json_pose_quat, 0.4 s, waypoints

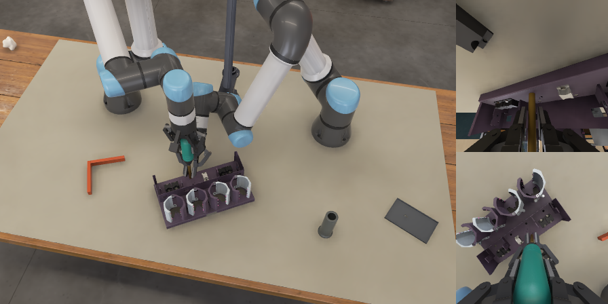R 377 -55 965, -3 0 -100, -9 -100 0, 36. L 373 -55 821, 73 0 -68, 0 100 0, 18. Camera 1122 219 2011, -58 -11 -81, -19 98 0
{"right": {"position": [0.377, -0.055, 0.965], "rotation": [0.001, 0.999, -0.043, -0.013], "gripper": 0.036}, "left": {"position": [0.373, -0.055, 0.821], "rotation": [0.399, 0.002, 0.917, -0.001], "gripper": 0.018}}

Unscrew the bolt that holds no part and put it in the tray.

{"right": {"rotation": [0.000, 0.999, -0.046, -0.013], "gripper": 0.026}, "left": {"rotation": [0.399, 0.003, 0.917, -0.001]}}
